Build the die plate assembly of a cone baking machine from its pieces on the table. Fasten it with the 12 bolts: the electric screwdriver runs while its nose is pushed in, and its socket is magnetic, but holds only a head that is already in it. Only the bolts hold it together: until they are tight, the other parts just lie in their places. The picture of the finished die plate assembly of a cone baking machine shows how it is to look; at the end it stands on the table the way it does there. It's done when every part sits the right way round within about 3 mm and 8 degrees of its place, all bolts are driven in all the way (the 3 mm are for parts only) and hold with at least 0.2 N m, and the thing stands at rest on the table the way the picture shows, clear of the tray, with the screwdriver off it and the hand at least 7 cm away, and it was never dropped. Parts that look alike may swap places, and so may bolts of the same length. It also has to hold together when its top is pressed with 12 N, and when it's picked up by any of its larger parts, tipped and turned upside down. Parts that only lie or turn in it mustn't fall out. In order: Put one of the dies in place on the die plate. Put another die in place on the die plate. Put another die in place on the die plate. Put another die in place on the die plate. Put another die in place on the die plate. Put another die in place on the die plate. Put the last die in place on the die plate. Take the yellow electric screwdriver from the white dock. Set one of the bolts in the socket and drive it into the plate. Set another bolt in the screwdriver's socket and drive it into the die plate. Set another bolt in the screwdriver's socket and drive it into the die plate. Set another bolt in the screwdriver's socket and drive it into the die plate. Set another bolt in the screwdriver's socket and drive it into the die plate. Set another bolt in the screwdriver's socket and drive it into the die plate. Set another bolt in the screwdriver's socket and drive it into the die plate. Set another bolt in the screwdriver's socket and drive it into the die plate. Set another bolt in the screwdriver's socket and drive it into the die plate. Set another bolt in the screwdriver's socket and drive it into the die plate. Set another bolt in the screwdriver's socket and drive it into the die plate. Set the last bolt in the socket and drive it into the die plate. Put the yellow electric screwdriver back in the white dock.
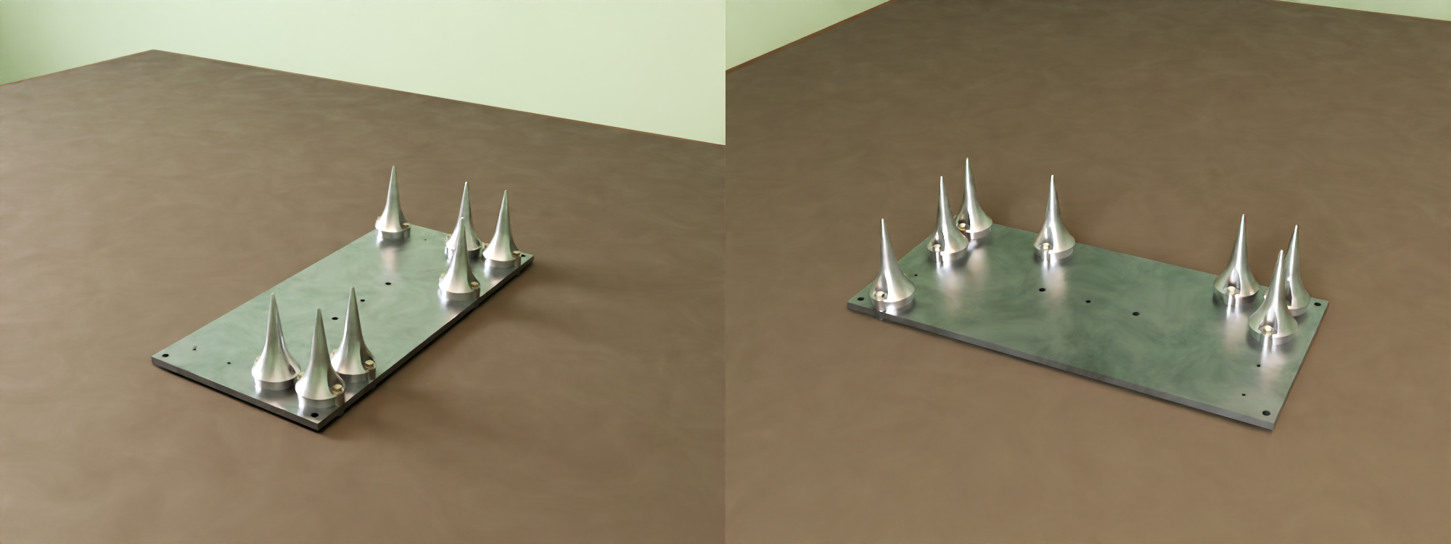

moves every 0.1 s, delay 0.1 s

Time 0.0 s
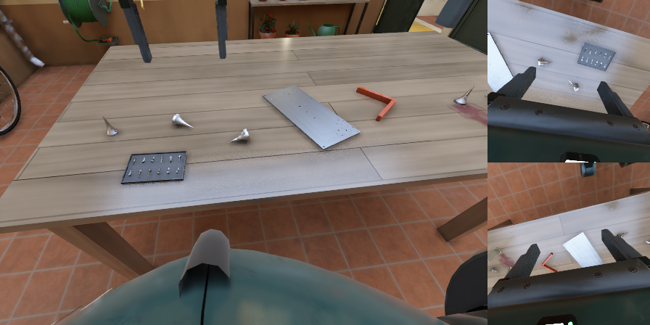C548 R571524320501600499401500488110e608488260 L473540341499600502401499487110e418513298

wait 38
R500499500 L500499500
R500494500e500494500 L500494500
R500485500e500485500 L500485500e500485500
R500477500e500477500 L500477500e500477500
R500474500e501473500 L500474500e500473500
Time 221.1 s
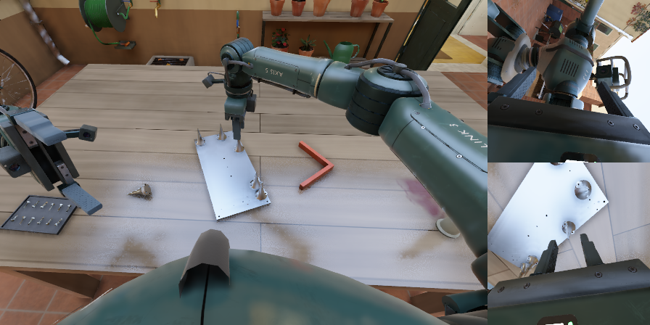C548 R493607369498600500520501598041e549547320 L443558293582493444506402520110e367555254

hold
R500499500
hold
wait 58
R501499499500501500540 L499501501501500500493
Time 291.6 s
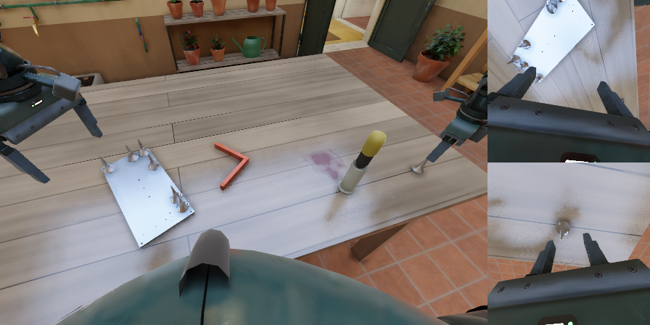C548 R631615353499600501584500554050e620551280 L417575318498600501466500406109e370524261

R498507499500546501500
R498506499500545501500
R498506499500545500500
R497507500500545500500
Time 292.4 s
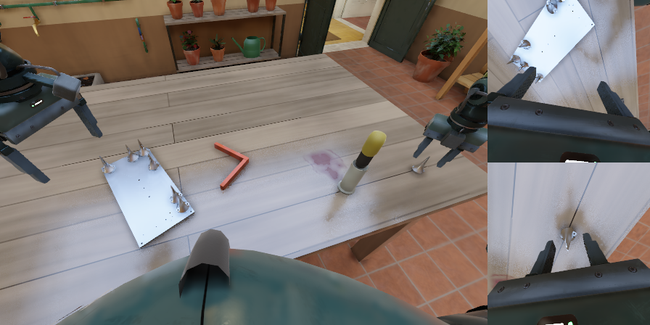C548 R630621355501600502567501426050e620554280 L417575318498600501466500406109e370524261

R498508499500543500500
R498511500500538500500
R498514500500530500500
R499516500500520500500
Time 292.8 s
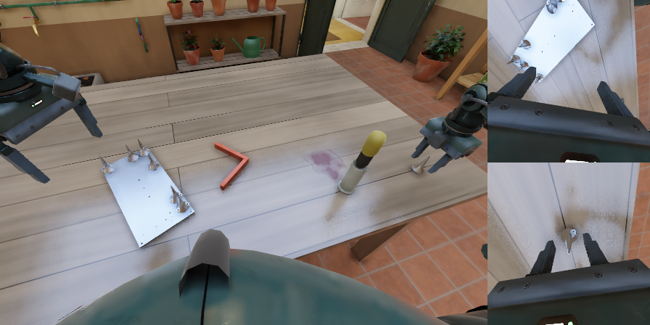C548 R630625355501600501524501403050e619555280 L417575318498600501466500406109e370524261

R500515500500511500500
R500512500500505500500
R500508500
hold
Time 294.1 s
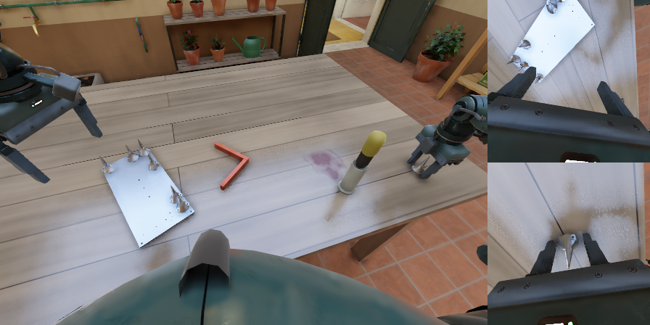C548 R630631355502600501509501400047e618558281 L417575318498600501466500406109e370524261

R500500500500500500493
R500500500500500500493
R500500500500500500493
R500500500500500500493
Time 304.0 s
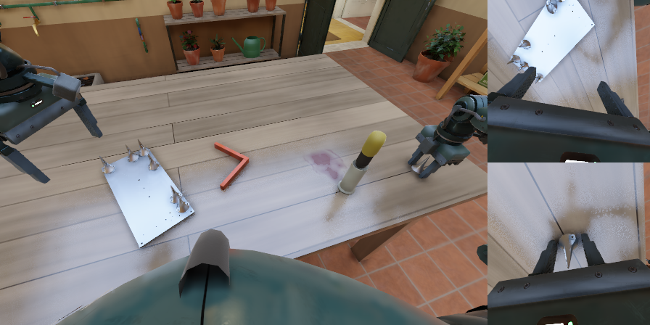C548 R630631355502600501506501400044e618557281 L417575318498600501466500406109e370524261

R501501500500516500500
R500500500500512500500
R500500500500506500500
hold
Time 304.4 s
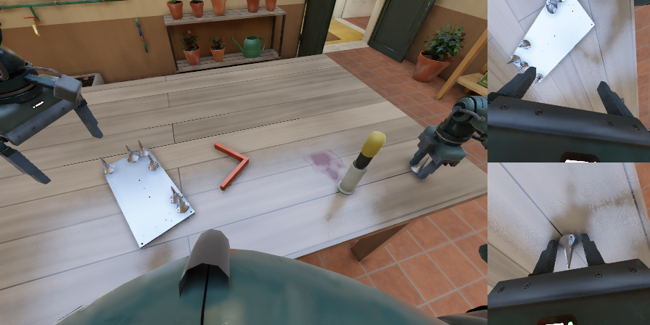C548 R631632355502600501487501401044e618557281 L417575318498600501466500406109e370524261

hold
hold
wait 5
R500500500500500500493
hold
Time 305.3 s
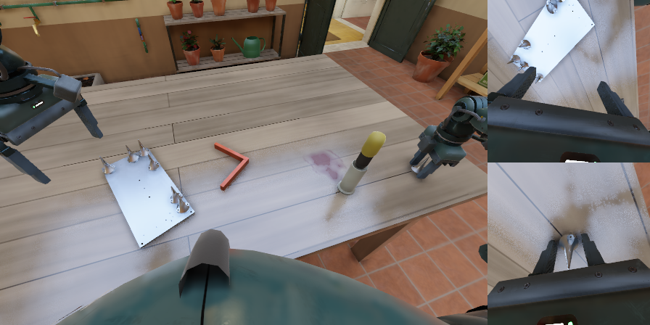C548 R631632355502600501486501401043e618557281 L417575318498600501466500406109e370524261

R500500500500500500493
hold
R500500500500500500493
hold
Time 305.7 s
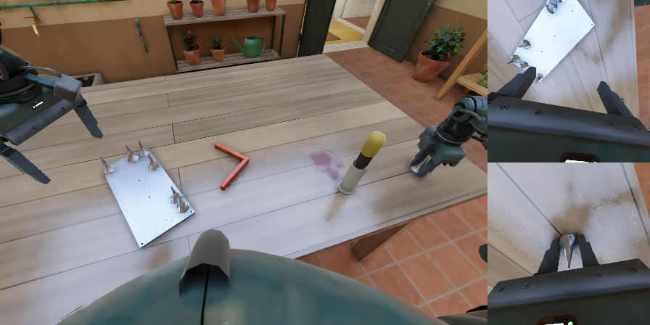C548 R631632355502600501486501401032e618557281 L417575318498600501466500406109e370524261

R500500500500500500493
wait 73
R500498500
R499494500
R496487500500497500500 L499500500
R489481501500492500500 L497500499
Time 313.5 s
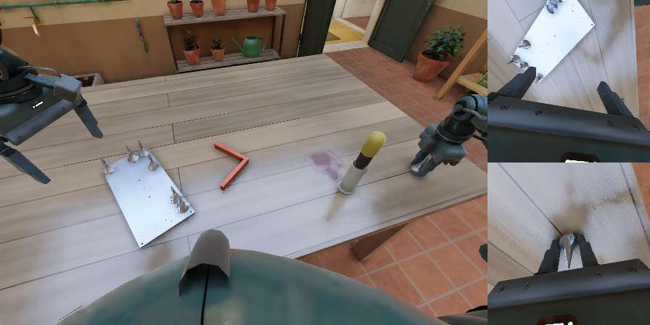C548 R630629355502600501488501401032e618556280 L417575318498600501466500406109e370524261

R479476502500485500500 L496500499
R468473502500478500500 L497500500
R460472504500472500500 L496500500
R456474505499468500500 L496500500
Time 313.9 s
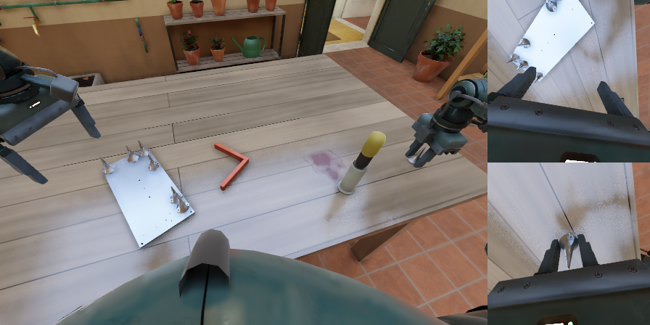C548 R620620356502600501512501401032e620554279 L416575318498600501466500406109e370524260

R454474506499465500500 L496500500
R453473506500465501500 L496500500
R453473505500465501500 L495500499
R452475504499465500500 L495500499
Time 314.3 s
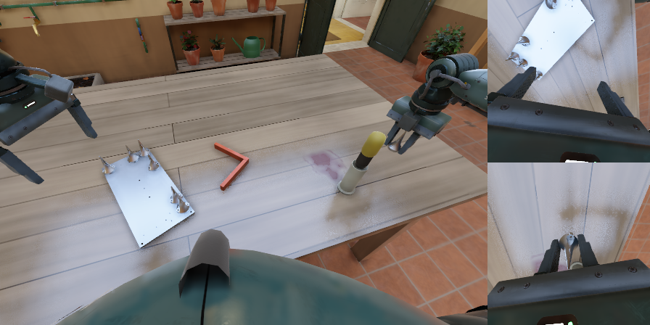C548 R599609358501600502558501419032e618552282 L414575318498600501466500406109e369525259

R451476503499465500500 L496500499
R451477503500465500500 L496500500
R451480501500465500500 L496500500
R450484498500466500500 L495500499
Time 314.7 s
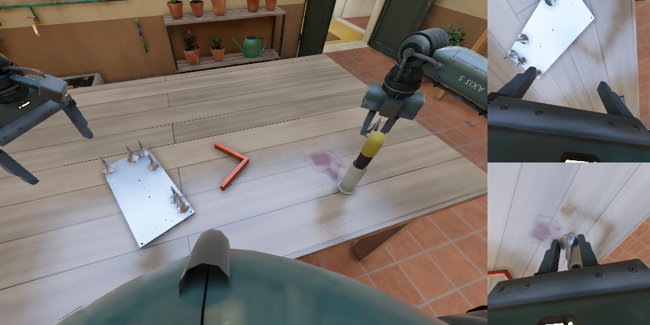C548 R578599359501600502591500458032e613552290 L413575318498600501466500406109e369525258

R449488495500466500500 L496500499
R448493492500465501500 L496499500
R448496490499465500500e482499518 L496499500
R448499489499465500500 L496499500e500499498
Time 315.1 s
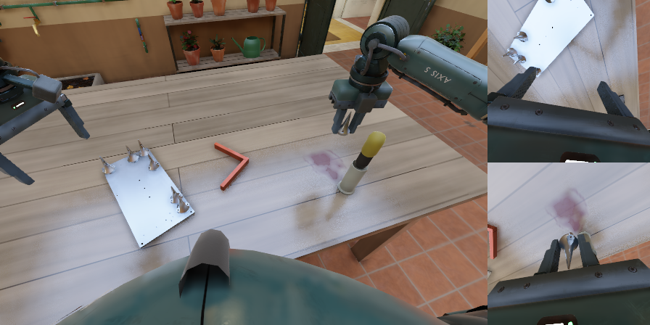C548 R556595356500600502600500507032e606552298 L411575318498600501467500406109e368525257

R448499489500465500500 L496500499
R448499489500466501500 L496499499
R448500489500466501500 L496501499
R447499489500465500500 L496500500
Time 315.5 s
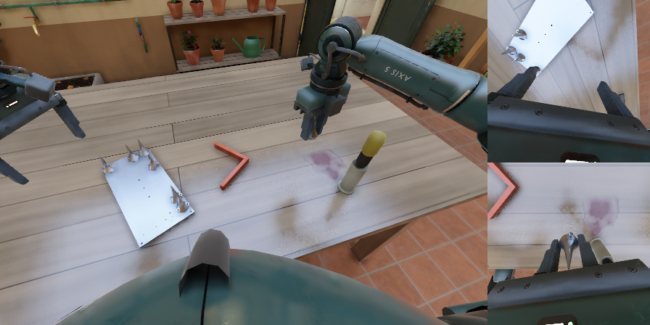C548 R535594350499600501584500555032e597551306 L409574318498600501466500406109e368525256

R447499488500465500500 L496500500
R447499488500465500500 L496500500
R447501487500465501500 L496500500
R448502486500466501500 L496500500
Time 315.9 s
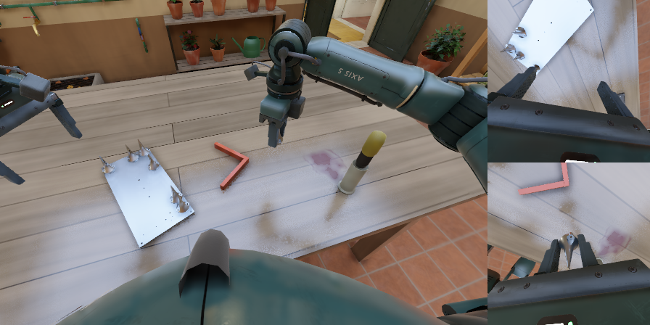C548 R513594345499600501546500589032e582551313 L407574318498600501466500406109e367525255

R449503483500466500500 L496500499
R449505480500465500500 L496500499
R451507477500465500500 L496500499
R453510475499465500500 L496499499
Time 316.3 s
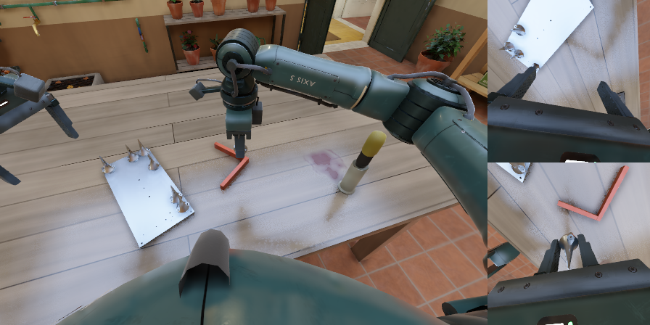C548 R490596335499600500490500600032e562552319 L406574317498600501466500406109e367526254

R454510474500465501500 L496499499
R454511474500465501500 L496500499
R453510474500465500500 L496500499
R454510474500466500500 L496500499
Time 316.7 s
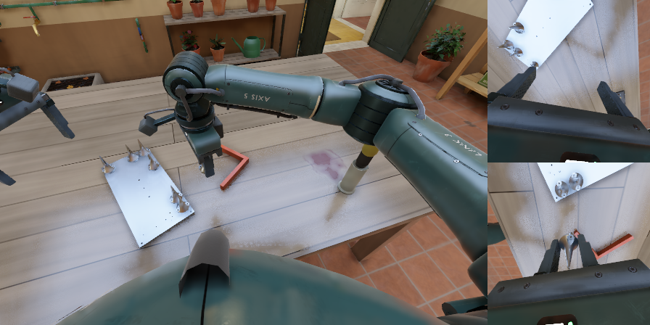C548 R474600326499600499448500585032e549552319 L404574317498600501466500406109e367526253

R457511475500467501500 L496500500
R461512477500469501500 L497500500
R468515481500475500500 L497500500
R477520486500482500500 L497499499
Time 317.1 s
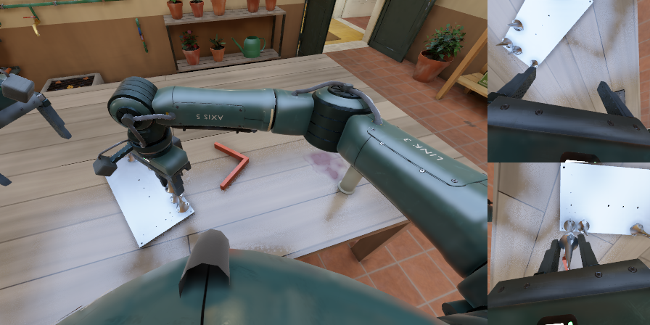C548 R456606316500600499413501550032e529553315 L402574317498600501466500406109e366527252

R486526492500489500500 L497499499
R493531497500495501500 L497500500
R498531499 L496500500
R500528499500500500500 L496500500
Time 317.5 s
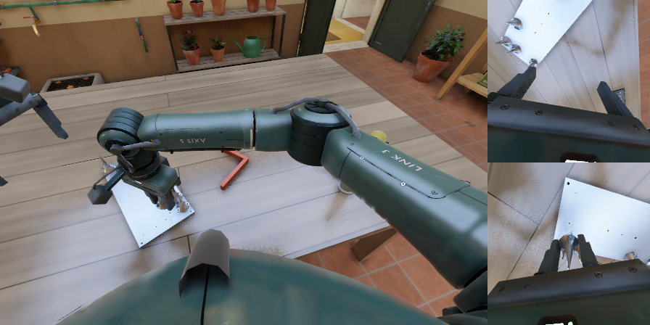C548 R452617314500600499409500540032e525557313 L401574317498600501466500406109e366527251

R500521499 L497500499
R500514499
R500508500
L500500500
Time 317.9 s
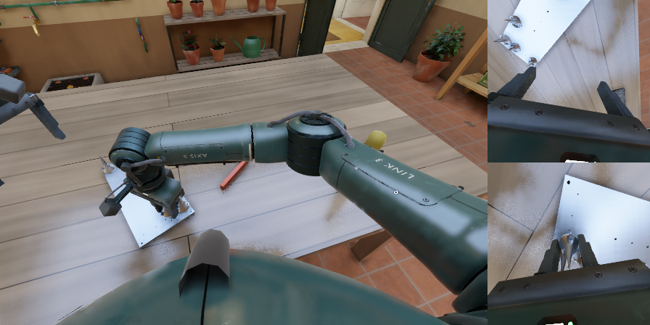C548 R452625314500600499409501540032e525561312 L400574316498600501467500406109e366527250

hold
hold
hold
R500500500
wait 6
R500501500
R501502499
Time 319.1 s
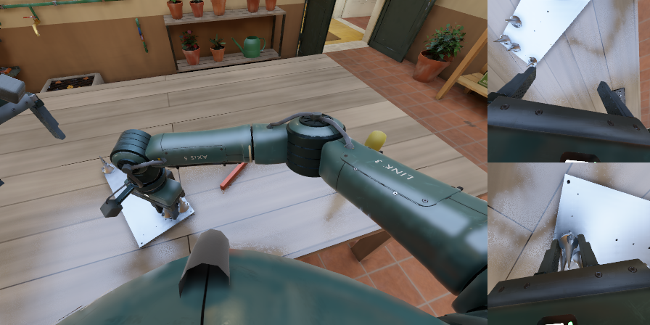C548 R452626314500600499409501541032e525562312 L400574316498600501466500406109e366527250

R501504499
R500505500
R500505500
R500505499
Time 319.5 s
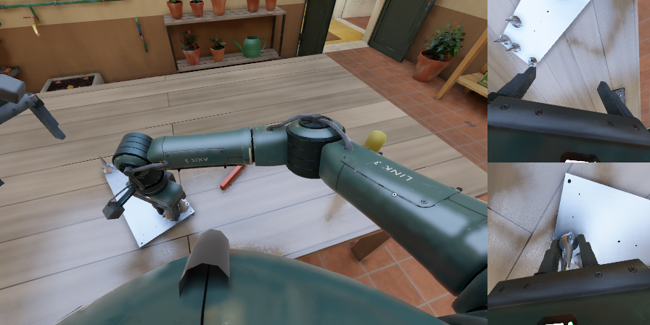C548 R452627314500600499409501541032e525563311 L400574316498600501466500406109e366527250

R500504499
R500503500
R500502500
hold
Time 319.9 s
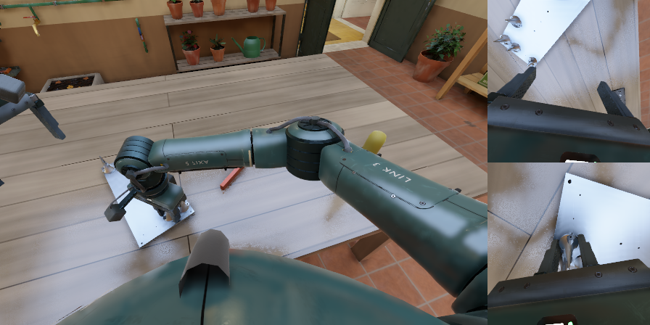C548 R452629314500600499409501541032e525564311 L400574316498600501466500406109e366527251

R500500500
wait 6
R500500500500500500514
R500500500500500500509
hold
hold
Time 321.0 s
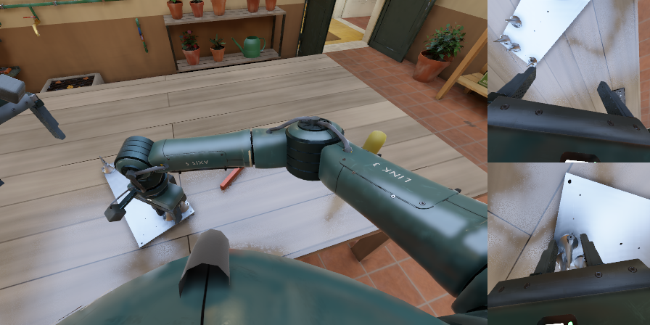C548 R452629314500600499409501541041e525564311 L400574316498600501466500406109e366527250

hold
R500497500
R500492499
R500486500
R500480500
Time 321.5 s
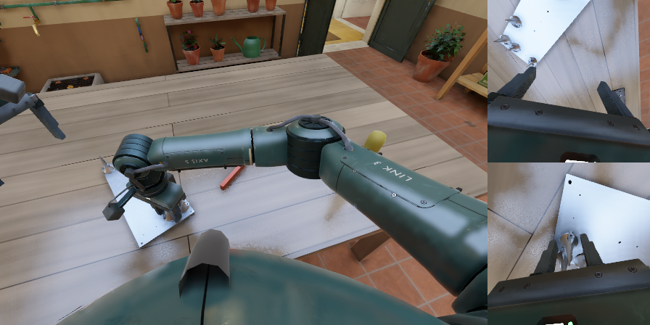C548 R452627313500600499409501541041e525563311 L400574316498600501466500406109e366527250

R500473500
R501469500
R501470500
R500475501
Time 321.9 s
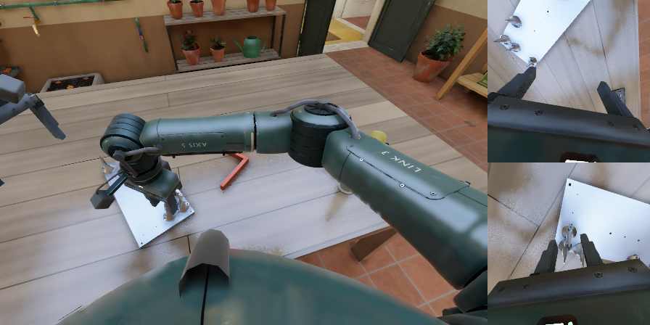C548 R452614313500600499409500541041e526556314 L400574316498600501466500406109e366527251

R500483500
R500489500
R500494500
hold
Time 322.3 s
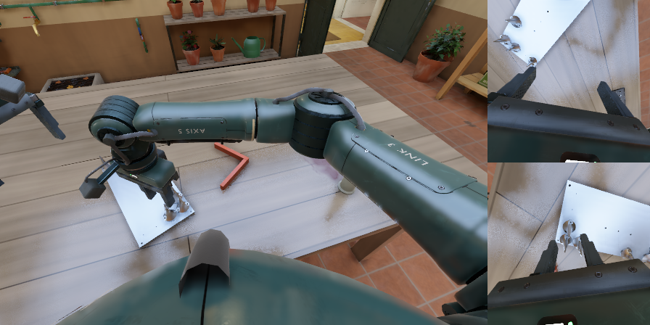C548 R452609314500600499409500541041e526554314 L400574316498600501466500406109e366527251

hold
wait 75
R501499500500500500515
R505495501500501500500
R511490502500503500500
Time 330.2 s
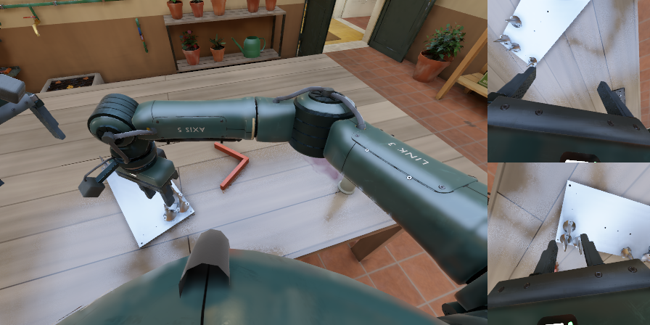C548 R453608314500600499409501541046e526553314 L400574316498600501466500406109e366527250

R519483504500505500500
R526477506500507500500
R534471507500509500500
R539467508500511499500
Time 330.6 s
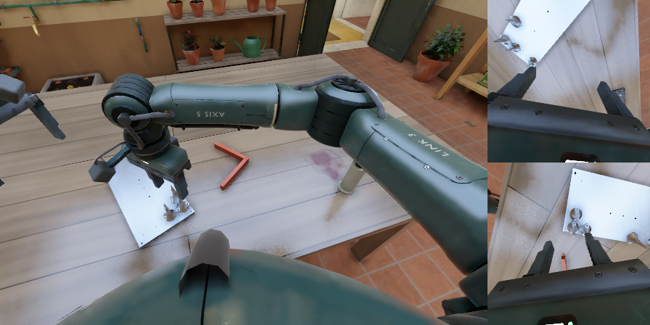C548 R463599315500600499413500550056e537549318 L400574316498600501466500406109e366527250

R541465508500511499500e538478508
R541465507500511500500 Le500500500
R542466508500511500500e541473502
R543468509500511500500e542470499 Le500497500
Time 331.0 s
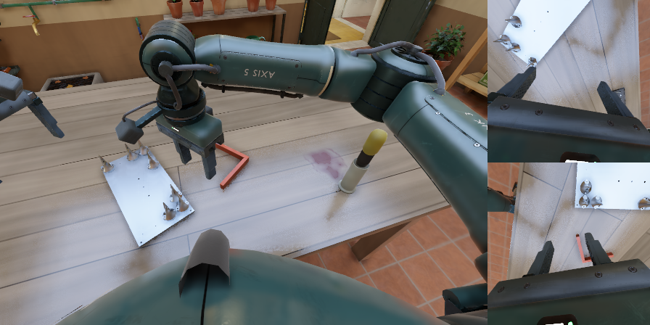C548 R478586318499600500421500561056e549542320 L400574316498600501466500406109e366528250

R544477509499511499500
R546485509499511499500
R548491511500511500500
R550498512500511500500
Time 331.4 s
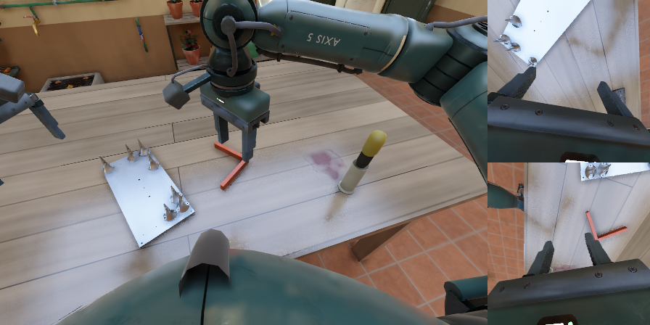C548 R497577322499600499432500573056e567534319 L400574316498600501466500406109e366527250

R551500512499511499500
R553499510499511499500
R554499510500511500500e546500477
R554500510500511500500
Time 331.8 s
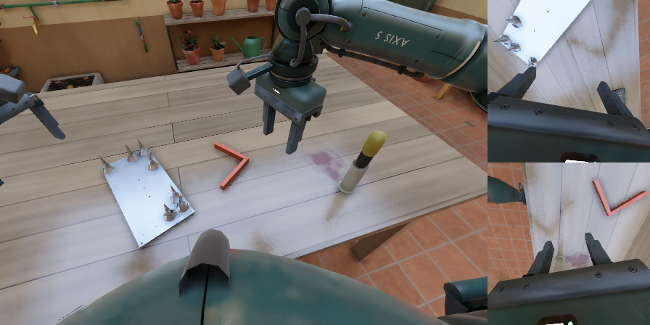C548 R519577326499600499445500583056e587536312 L400574316498600501466500406109e366527250

R553500510500510500500
R552499511500510500500
R552500511500511499500
R552500510500511499500
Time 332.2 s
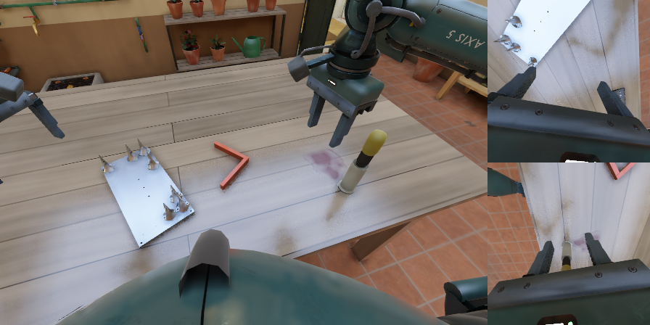C548 R543576331499600500460500592056e607536298 L400574316498600501466500406109e366527251

R552500511500511500500
R551499511500511500500e522499473
R546500510500510499500
R537500508500508499500
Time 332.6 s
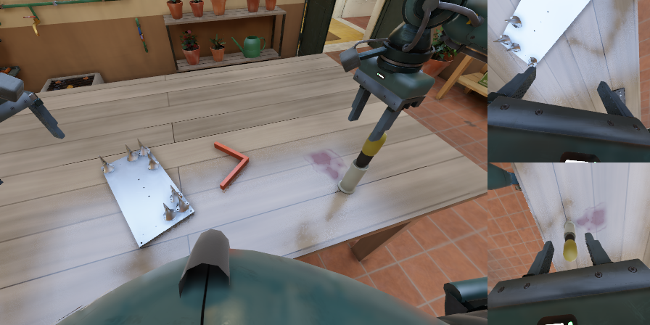C548 R562576334498600500473500596056e615537289 L400574316498600501466500406109e366527250

R526500505500505500500
R515500503500503500500
R507500501
hold
